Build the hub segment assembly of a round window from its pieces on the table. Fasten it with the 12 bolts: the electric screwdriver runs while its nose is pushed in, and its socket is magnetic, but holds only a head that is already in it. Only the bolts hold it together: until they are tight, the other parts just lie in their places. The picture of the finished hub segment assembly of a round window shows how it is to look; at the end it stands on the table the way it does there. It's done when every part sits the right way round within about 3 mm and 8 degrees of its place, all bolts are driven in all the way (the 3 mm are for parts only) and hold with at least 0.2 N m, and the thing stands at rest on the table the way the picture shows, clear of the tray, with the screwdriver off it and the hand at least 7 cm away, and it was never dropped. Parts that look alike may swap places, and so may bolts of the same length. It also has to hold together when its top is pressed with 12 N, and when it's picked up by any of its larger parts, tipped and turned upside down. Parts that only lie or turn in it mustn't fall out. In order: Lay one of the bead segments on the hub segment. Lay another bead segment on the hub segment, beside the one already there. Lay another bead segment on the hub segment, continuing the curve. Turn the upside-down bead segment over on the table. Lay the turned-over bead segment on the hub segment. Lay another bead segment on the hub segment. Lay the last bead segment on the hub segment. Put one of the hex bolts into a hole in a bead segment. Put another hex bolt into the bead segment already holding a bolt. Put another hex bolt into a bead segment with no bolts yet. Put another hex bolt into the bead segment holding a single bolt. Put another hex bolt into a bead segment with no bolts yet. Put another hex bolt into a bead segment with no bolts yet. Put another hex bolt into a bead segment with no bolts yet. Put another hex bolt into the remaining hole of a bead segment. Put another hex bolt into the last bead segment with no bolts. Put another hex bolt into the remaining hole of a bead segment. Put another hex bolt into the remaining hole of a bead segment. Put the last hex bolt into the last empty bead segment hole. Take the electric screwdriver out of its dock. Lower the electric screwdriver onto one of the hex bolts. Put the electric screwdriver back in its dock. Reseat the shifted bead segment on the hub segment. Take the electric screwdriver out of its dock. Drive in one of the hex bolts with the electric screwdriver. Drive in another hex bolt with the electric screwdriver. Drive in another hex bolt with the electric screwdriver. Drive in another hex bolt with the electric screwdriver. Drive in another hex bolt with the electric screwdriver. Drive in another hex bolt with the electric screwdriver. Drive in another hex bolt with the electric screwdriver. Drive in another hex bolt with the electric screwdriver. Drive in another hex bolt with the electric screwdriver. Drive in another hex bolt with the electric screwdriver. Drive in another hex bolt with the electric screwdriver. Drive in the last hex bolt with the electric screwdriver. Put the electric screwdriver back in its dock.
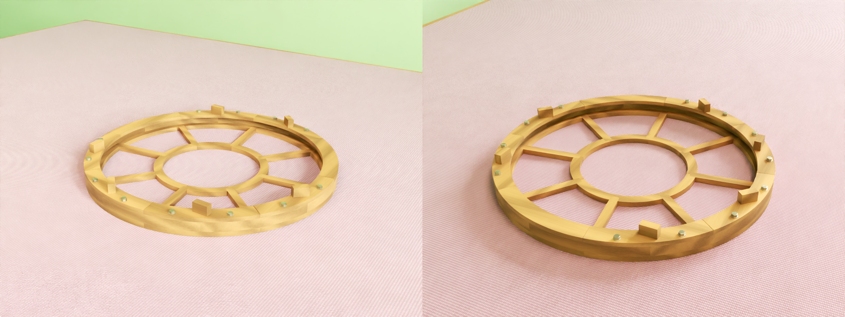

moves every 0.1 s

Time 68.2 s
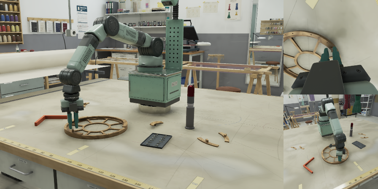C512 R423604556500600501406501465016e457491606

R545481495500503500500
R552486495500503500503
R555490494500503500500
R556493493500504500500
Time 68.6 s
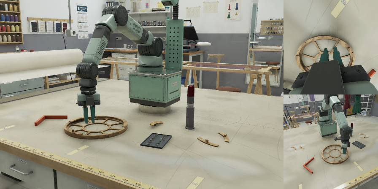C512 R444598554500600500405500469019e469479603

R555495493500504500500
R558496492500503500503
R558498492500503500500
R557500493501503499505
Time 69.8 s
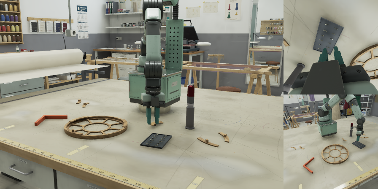C512 R514597543500600500401500484026e514474594

R556500492500504500500
R555501492500503500497
R555503492500503500500
R555505493500503500500
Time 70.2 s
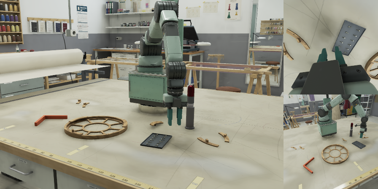C512 R538597540500600500401500489026e530477593

R555506492500503500500
R556509492500503500500
R550513493499503500500
R546518494499503499500
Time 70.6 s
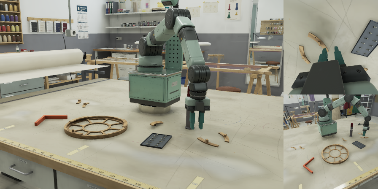C512 R560601537499600500400499493026e544486593

R531518494
R518517496500501500500
R508512498
hold
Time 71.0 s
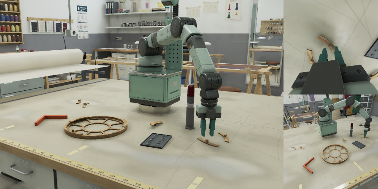C512 R570608535499600500400499495026e549494592

R500501500
hold
hold
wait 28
R500501500500500500497
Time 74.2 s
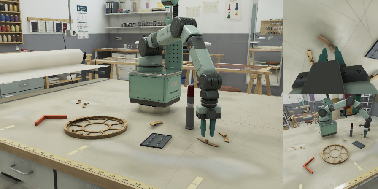C512 R570608535500600500400500495026e549494592

R500504500500500500507
R500507500500500499490
R499508500500500499504
R499507499500500500504
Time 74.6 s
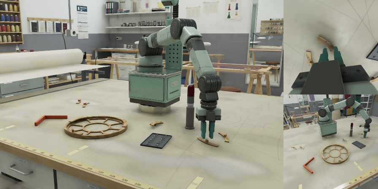C512 R569610535500600500400500495016e549496592

R500506499
R500506500
R500505500
R500504500
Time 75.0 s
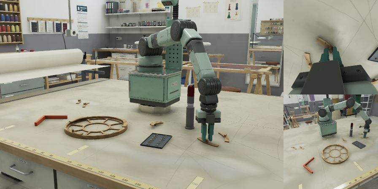C512 R569613535500600500400500495017e549498591

R500503499
R500503500
hold
hold
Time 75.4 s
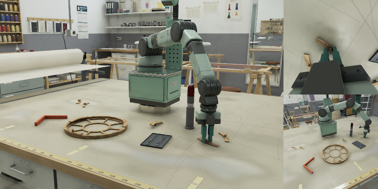C512 R569614535500600500400500495017e549499591

R500500500500500500483
hold
hold
hold
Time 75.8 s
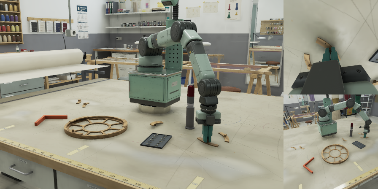C512 R569614535500600500400500495007e549499591

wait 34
R500499500
R499492500
R496482500500499500500
R483474501500496500500
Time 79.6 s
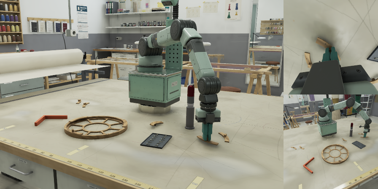C512 R569610535500600500400500495007e548496592

R468472504500492500500
R456474506500489500500e472466503
R451482507501487500500
R447488507501486500500
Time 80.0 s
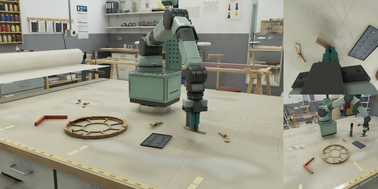C512 R553600537500600500402500481007e538483593

R445491507500486500500
R445493506500486500500
R445495506500486500500
R445497505500486500500
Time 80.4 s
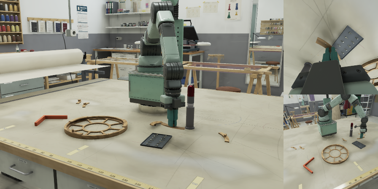C512 R530597540501600500408501461007e521476593

R446498505500486501500
R447499504501486501500
R444499504500486500500
R443499504500486500500
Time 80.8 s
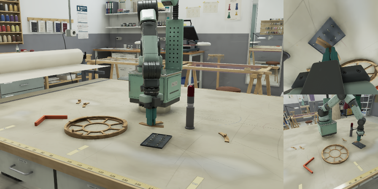C512 R507597542500600500418500443007e505475594

R444499505500486500500
R444500506500486500500
R445502507500486500500
R447503507500486501500
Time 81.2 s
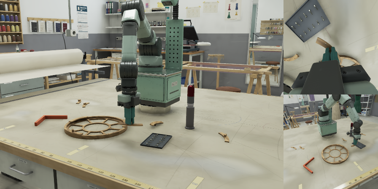C512 R484597545500600500431500427007e488475597

R444504507500486501500
R445506507500486500500
R444508506499486500500
R451512505499487500500
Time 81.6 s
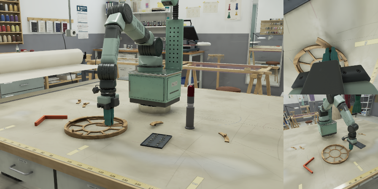C512 R461599547500600500448500415007e472480601

R457515504500489500500e475519505
R471517503500493500500
R483516502500496500500
R494510500
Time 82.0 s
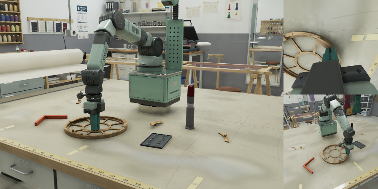C512 R447606549500600500458500409007e464488603

R498504500
hold
hold
hold
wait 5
